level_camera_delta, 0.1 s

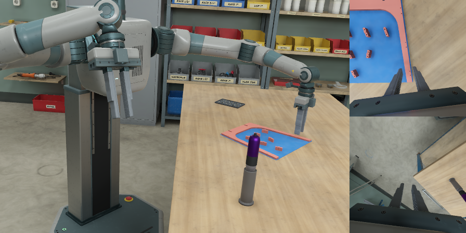R -116 320 927, 20 90 -37, 80 6 59, 27. L 601 594 1619, 0 100 0, 60 0 80, 36. Base. Camera 632, 2 33 94, 100 -6 0

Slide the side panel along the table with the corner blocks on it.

R500500500500500500500 L500516500500500500500 B500500500
